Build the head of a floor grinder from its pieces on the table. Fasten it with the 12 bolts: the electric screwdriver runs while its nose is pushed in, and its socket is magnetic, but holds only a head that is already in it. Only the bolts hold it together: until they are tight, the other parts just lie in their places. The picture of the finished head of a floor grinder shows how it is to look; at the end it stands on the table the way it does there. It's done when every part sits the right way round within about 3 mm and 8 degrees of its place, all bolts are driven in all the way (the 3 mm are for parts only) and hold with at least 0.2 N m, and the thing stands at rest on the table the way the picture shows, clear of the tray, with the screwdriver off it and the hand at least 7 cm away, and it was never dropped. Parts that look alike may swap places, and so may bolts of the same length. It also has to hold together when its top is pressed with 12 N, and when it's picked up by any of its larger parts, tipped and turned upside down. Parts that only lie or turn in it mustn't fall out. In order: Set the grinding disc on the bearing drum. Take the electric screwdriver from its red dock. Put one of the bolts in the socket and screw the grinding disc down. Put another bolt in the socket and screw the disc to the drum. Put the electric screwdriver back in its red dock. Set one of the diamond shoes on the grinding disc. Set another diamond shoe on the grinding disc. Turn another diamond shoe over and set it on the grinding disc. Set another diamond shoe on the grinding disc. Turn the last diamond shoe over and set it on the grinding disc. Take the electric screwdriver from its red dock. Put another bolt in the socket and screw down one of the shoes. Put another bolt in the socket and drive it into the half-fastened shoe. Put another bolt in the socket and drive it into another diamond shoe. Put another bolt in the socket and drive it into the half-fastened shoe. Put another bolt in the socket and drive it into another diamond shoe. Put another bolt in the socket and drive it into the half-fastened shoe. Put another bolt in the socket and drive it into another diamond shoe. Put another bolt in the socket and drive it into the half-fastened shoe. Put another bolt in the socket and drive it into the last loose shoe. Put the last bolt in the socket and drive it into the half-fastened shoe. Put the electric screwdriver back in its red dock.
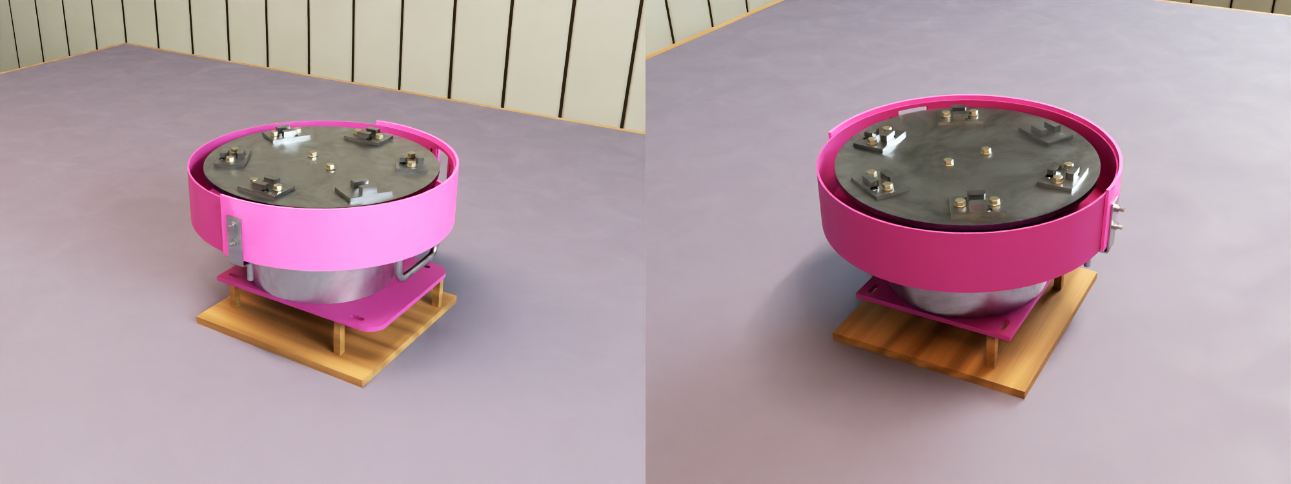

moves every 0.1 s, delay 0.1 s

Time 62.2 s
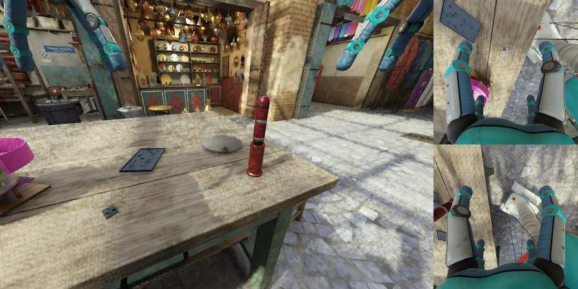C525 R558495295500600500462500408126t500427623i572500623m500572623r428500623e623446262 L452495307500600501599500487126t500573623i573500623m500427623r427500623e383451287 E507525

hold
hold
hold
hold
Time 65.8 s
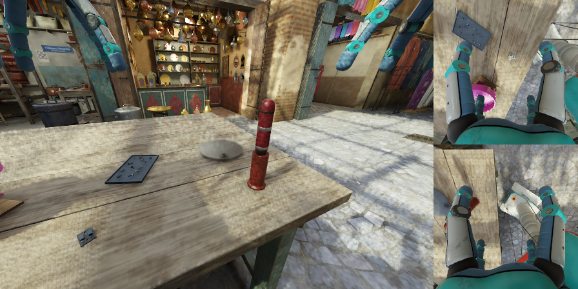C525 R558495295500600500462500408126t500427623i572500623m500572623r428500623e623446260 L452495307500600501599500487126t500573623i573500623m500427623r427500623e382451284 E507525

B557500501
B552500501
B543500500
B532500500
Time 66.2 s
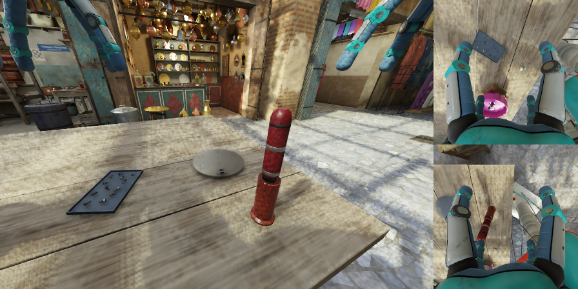C525 R558495295500600500462500408126t500427623i572500623m500572623r428500623e623446259 L452495307500600501599500487126t500573623i573500623m500427623r427500623e382451284 E507525

B518500499
hold
L500498497
hold
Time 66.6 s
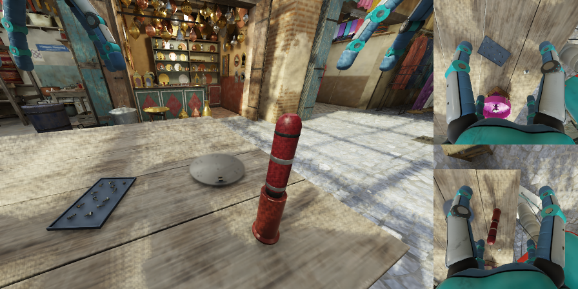C525 R558495294500600500462500408126t500427623i572500623m500572623r428500623e623446262 L452495307500600501599500487126t500573623i573500623m500427623r427500623e383451286 E507525

hold
hold
hold
R500498498
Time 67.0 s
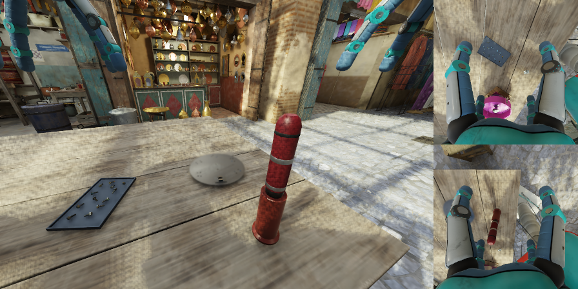C525 R558495295500600500462500408126t500427623i572500623m500572623r428500623e623446262 L452495307500600501599500487126t500573623i573500623m500427623r427500623e383451287 E507525

hold
hold
hold
hold
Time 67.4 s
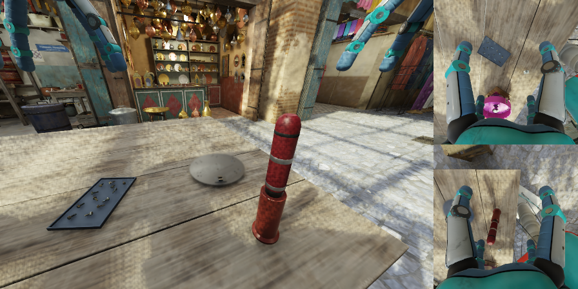C525 R559495294500600500462500408126t500427623i572500623m500572623r428500623e624446262 L452495307500600501599500487126t500573623i573500623m500427623r427500623e383451287 E507525

hold
hold
hold
hold
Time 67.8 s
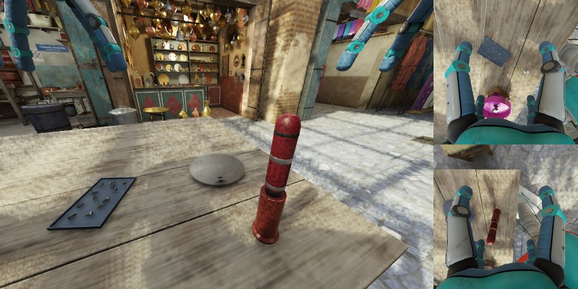C525 R559495294500600500462500408126t500427623i572500623m500572623r428500623e624446262 L452495307500600501599500487126t500573623i573500623m500427623r427500623e383451287 E507525

hold
hold
hold
hold
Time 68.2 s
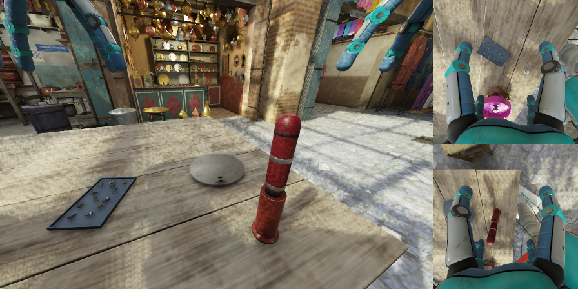C525 R559495295500600500462500408126t500427623i572500623m500572623r428500623e624446262 L452495307500600501599500487126t500573623i573500623m500427623r427500623e383451287 E507525

hold
hold
hold
hold
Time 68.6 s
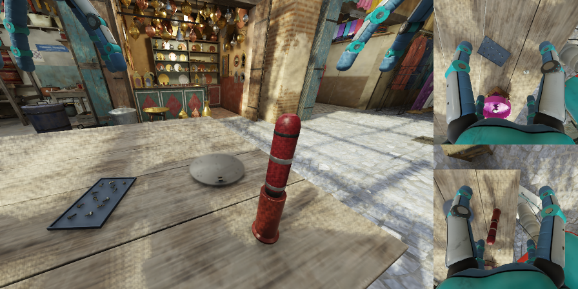C525 R559495295500600500462500408126t500427623i572500623m500572623r428500623e624446262 L452495307500600501599500487126t500573623i573500623m500427623r427500623e383451287 E507525

hold
hold
hold
hold
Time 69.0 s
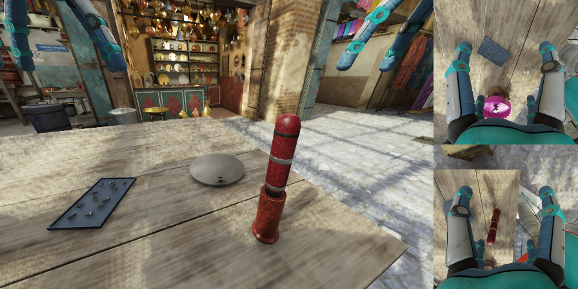C525 R559495294500600500462500408126t500427623i572500623m500572623r428500623e624446262 L452495307500600501599500487126t500573623i573500623m500427623r427500623e383451287 E507525

hold
hold
hold
hold
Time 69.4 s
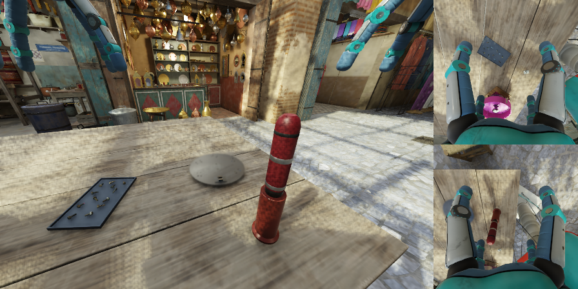C525 R559495295500600500462500408126t500427623i572500623m500572623r428500623e624446262 L452495307500600501599500487126t500573623i573500623m500427623r427500623e383451287 E507525

hold
hold
hold
hold
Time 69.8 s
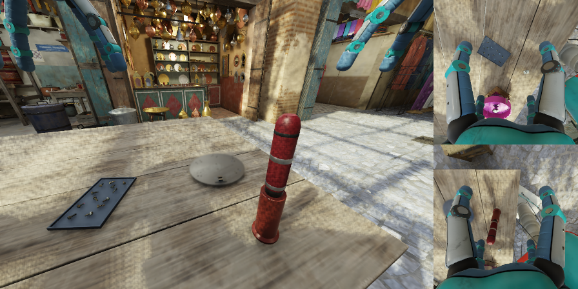C525 R559495294500600500462500408126t500427623i572500623m500572623r428500623e624446262 L452495307500600501599500487126t500573623i573500623m500427623r427500623e383451287 E507525

hold
hold
hold
hold
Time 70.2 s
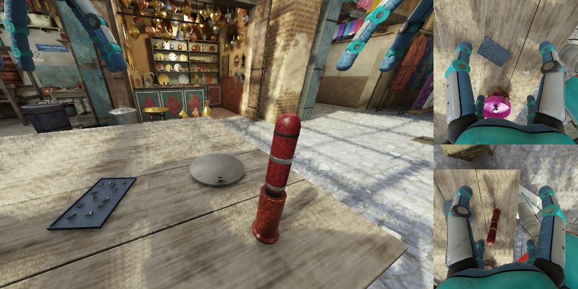C525 R559495294500600500462500408126t500427623i572500623m500572623r428500623e624446262 L452495307500600501599500487126t500573623i573500623m500427623r427500623e383451287 E507525

hold
hold
hold
hold
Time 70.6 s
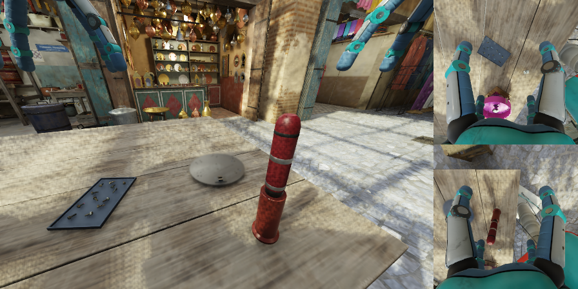C525 R559495295500600500462500408126t500427623i572500623m500572623r428500623e624446262 L452495307500600501599500487126t500573623i573500623m500427623r427500623e383451287 E507525

hold
hold
hold
hold
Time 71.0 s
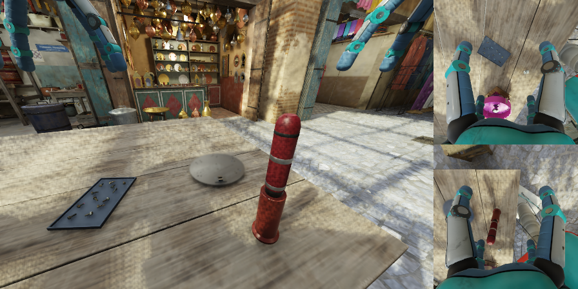C525 R559495294500600500462500408126t500427623i572500623m500572623r428500623e624446262 L452495307500600501599500487126t500573623i573500623m500427623r427500623e383451287 E507525

hold
hold
hold
hold
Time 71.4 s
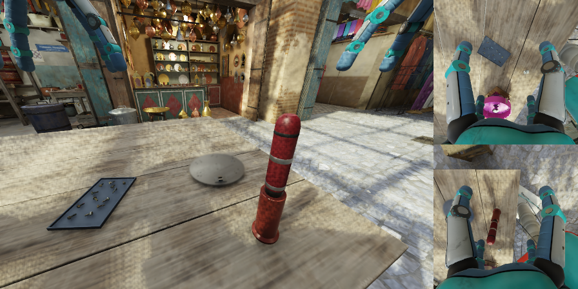C525 R559495295500600500462500408126t500427623i572500623m500572623r428500623e624446262 L452495307500600501599500487126t500573623i573500623m500427623r427500623e383451287 E507525

hold
hold
hold
hold
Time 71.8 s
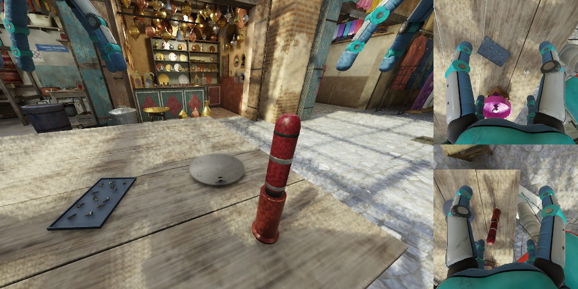C525 R559495294500600500462500408126t500427623i572500623m500572623r428500623e624446262 L452495307500600501599500487126t500573623i573500623m500427623r427500623e383451287 E507525

hold
hold
hold
hold
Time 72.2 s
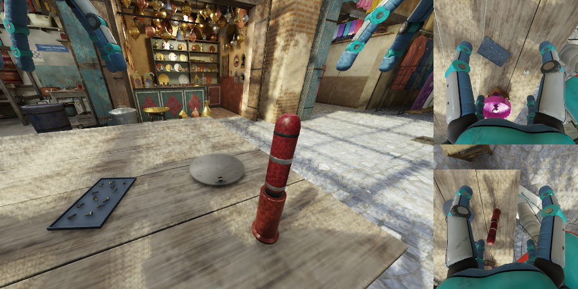C525 R559495295500600500462500408126t500427623i572500623m500572623r428500623e624446262 L452495307500600501599500487126t500573623i573500623m500427623r427500623e383451287 E507525

hold
hold
hold
hold
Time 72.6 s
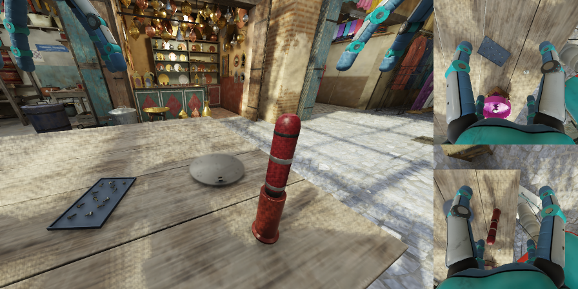C525 R559495294500600500462500408126t500427623i572500623m500572623r428500623e624446262 L452495307500600501599500487126t500573623i573500623m500427623r427500623e383451287 E507525

hold
hold
Li505500498r495500498
Li512500494r488500494
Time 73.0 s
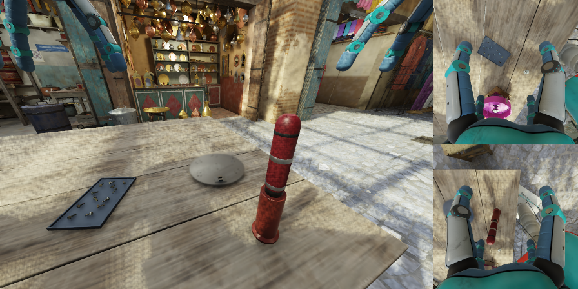C525 R559495294500600500462500408126t500427623i572500623m500572623r428500623e624446262 L452495307500600501599500487126t500573623i573500623m500427623r427500623e383451287 E507525

Li516500491r484500491
Li514500492r486500492
Li511500492r489500492
Li509500493r491500493
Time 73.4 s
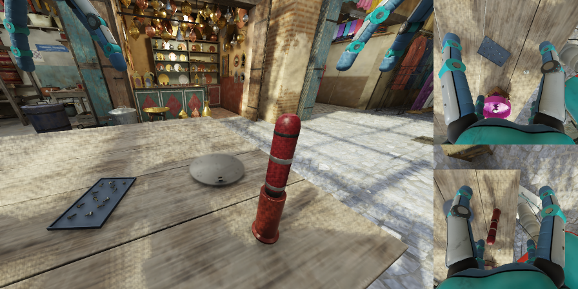C525 R559495295500600500462500408126t500427623i572500623m500572623r428500623e624446262 L452495307500600501599500487126t500573623i589500615m500427623r411500615e383451287 E507525

Li505500496r495500496
Li506500495r494500495
Li503500497r497500497
Ri501500500r499500500 Li502500498r498500498
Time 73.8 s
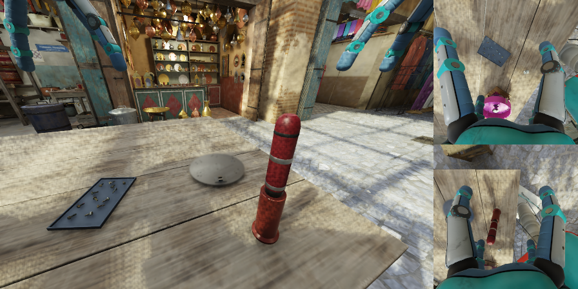C525 R559495294500600500462500408126t500427623i572500623m500572623r428500623e624446262 L452495307500600501599500487126t500573623i595500610m500427623r405500610e383451287 E507525

Ri506500498r494500498
Ri512500494r488500494 Li503500497r497500497
Ri518500489r482500489 Li503500497r497500497
Ri517500489r483500489
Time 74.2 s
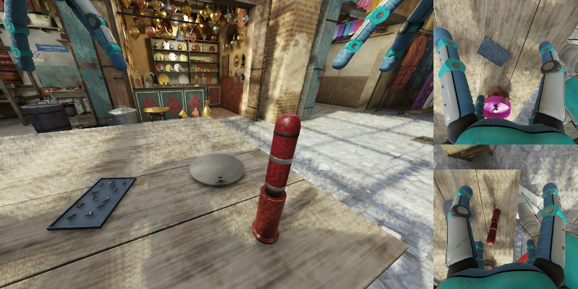C525 R559495295500600500462500408126t500427623i580500620m500572623r420500620e624446262 L452495307500600501599500487126t500573623i594500610m500427623r406500610e383451287 E507525

Ri513500491r487500491 Li502500498r498500498
Ri507500494r493500494
hold
Ri502500498r498500498
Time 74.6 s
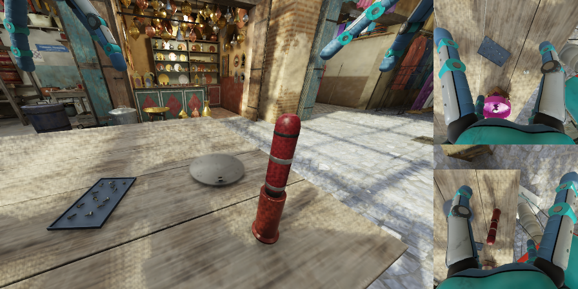C525 R559495295500600500462500408126t500427623i594500610m500572623r406500610e624446262 L452495307500600501599500487126t500573623i594500611m500427623r406500611e383451287 E507525

hold
hold
Li502500498r498500498
hold
hold
Li502500498r498500498
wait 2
Li502500498r498500498
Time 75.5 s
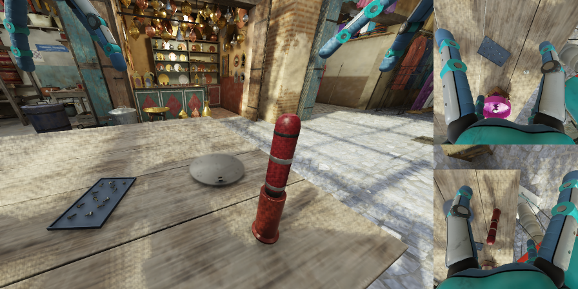C525 R559495294500600500462500408126t500427623i596500609m500572623r404500609e624446262 L452495307500600501599500487126t500573623i592500612m500427623r408500612e383451287 E507525

Rt500501500m500499500 Lt500499500i504500496m500501500r496500496
R499498501500501500500 L501497500i502500498r498500498
R497497503500503501500t500503500m500497500 L503497503500500499500t500497500i504500496m500503500r496500496
R492502509500509502500t500504501m500497501 L507503508500500498500t500497501m500505502
R487511515500514503500t500510503i498500502m500485504r502500502 L510511514500500497500t500489503i503500498m500517504r497500498
R481522520500519503500t500519503i495500504m500471504r505500504 L514522520499500497500t500480504i501500500m500531504r499500500
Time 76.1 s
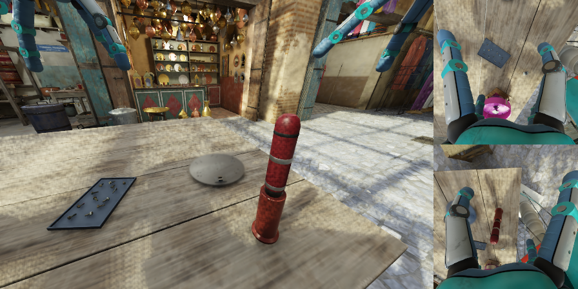C525 R557496297498600500456499410126t500430623i596500609m500570624r404500609e622447264 L453496309502600501599499487126t500570623i592500613m500430624r408500613e384452288 E507525

R476530524500523504500t500523503m500465503 L518532523499500496500t500476503i497500502m500536502r503500502
R475534527500525505500t500524500i495500504m500464497r505500504 L520536524500500495500t500476500i494500504m500535497r506500504
R476535527499525505500t500518498i495500504m500474495r505500504 L521535524500500495500t500482497i494500505m500524494r506500505
R477534528499524505500t500516495i495500504m500477489r505500504e480519518 L521534525500500495500t500482494i497500502m500523488r503500502
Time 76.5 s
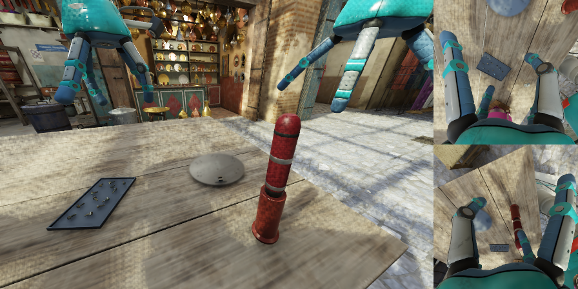C525 R547509307493600501429495430070t500454627i591500612m500537627r409500612e615454273 L461509319507600499599493487068t500546627i588500615m500465627r412500615e389460294 E507525

R478532529499524506500t500517492i494500504m500484489r506500504 L521534527500500495500t500483492i498500501r502500501
R477533529498525506500t500516492i494500504m500488491r506500504 L520535527500500495500t500484491m500512490
R476534527497525505500t500496497i509500493m500510493r491500493 L520535527500500494500t500505496i511500491m500488493r489500491
R475534526497524505500t500493494i510500492m500518497r490500492 L519534526500500494500t500508494m500481497
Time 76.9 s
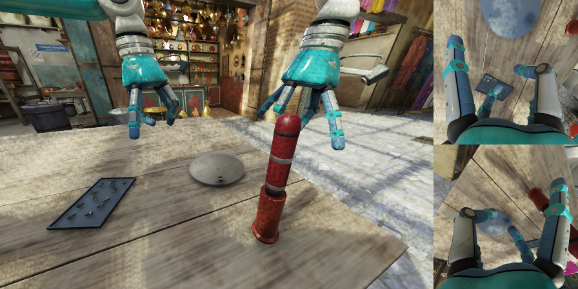C525 R537524321485599502409487461025t500475619i585500617m500513616r415500617e606463280 L470525331514599498598485487024t500524619i584500618m500487615r416500618e398471300 E507525

R476533526497524506500t500498493i509500493m500512497r491500493 L517535523500500495500t500503494i511500491m500487498r489500491
R478530525497522505500i505500496r495500496 L516531521500500496500
R479528522497520504500t500502499m500497499e473519508 L515526520500500496500t500498499m500502499
R484521516498515504500t500496504i499500500m500491497r501500500 L510519514500500497500t500504504i500500501m500509497r500500501e515511503
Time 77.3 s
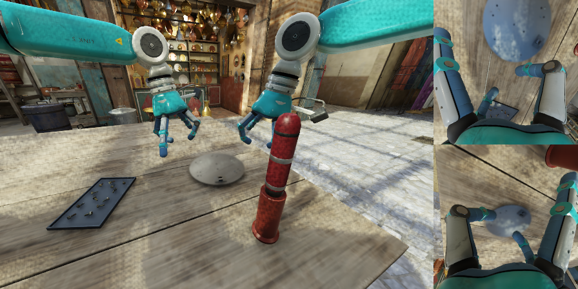C525 R526539332478598503402478497040t500473612i595500610m500526612r405500610e594475286 L479541342522598497597478487040t500527612i595500609m500474611r405500609e407481303 E507525

R491513510499509503500t500503501i497500502m500483491r503500503 L506512508501500498500t500497501i498500502m500517491r502500502
R497505504500505501500t500513493i495500504m500478485r505500504 L504503504t500488494i495500504m500523485r505500504
R499501500t500503497i502500498m500505502r498500498 L501501500t500498498i501500499m500496503r499500499
R499499499500500500500t500500498 Lt500499498m500488507
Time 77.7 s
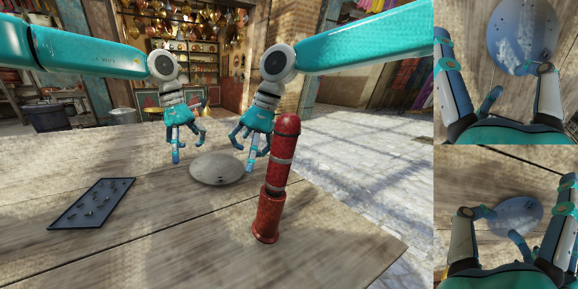C525 R522547338475597504404475513022t500476613i593500611m500511604r406500610e587479287 L482547346525597497596475487023t500524613i594500610m500488604r406500610e412485304 E507525

Rt500496501r498500498 Lt500503501
Lm500492503
hold
hold
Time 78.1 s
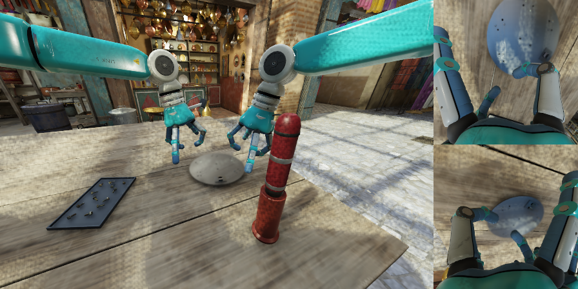C525 R522547338475597504404475514033t500476611i596500609m500522610r409500613e587479287 L482547347525597497596475487033t500524611i596500608m500477611r404500608e412485304 E507525

hold
hold
hold
hold
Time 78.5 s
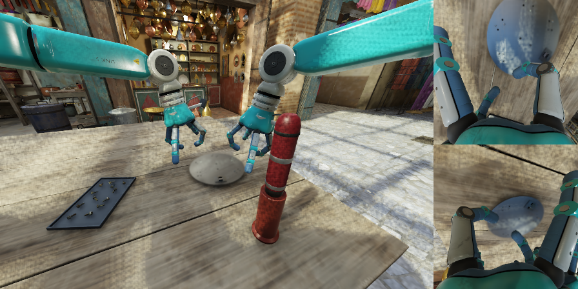C525 R522547338475597504404475513034t500476611i596500608m500523611r409500613e587479287 L482547346525597497596475487034t500524611i596500608m500477611r404500608e412485304 E507525

hold
hold
hold
hold
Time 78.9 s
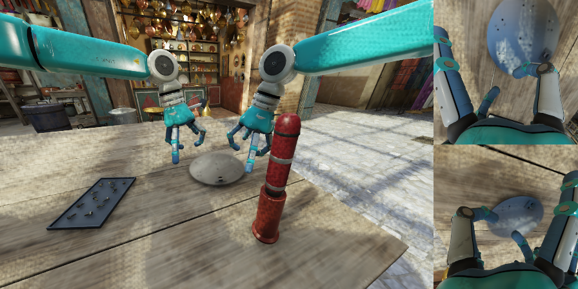C525 R522547338475597504404475513034t500476611i596500608m500523611r409500613e587479287 L482547346525597497596475487034t500524611i596500608m500476611r404500608e412485304 E507525

hold
hold
hold
hold
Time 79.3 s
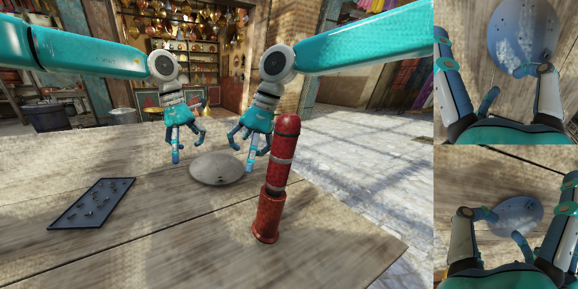C525 R522547338475597504404475513034t500476611i596500608m500523611r409500613e587479287 L482547346525597497596475487034t500524611i596500608m500476611r404500608e412485304 E507525

hold
hold
hold
hold
